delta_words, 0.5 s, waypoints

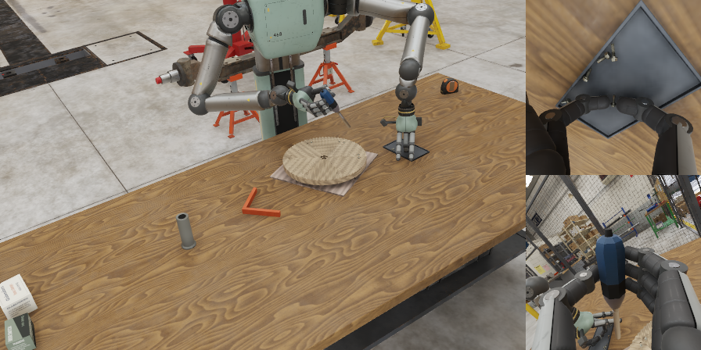R 141 763 1644, 70 -16 -70, -55 50 -67, 25, tips 0 -23 145, 23 19 147, 0 19 146, -23 19 146. L 441 1038 1717, 3 99 -13, 32 11 94, 6, tips 0 13 128, 23 -102 129, 0 -11 131, -23 -102 129. Base. Camera 1801, -6 53 84, 99 11 0

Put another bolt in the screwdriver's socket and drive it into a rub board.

R up 1 close 15t500531486i500484495m500481493r500481493 L down 1 tipaway 0 close 6t500494501i500500500m500508500r500500499 B500500500
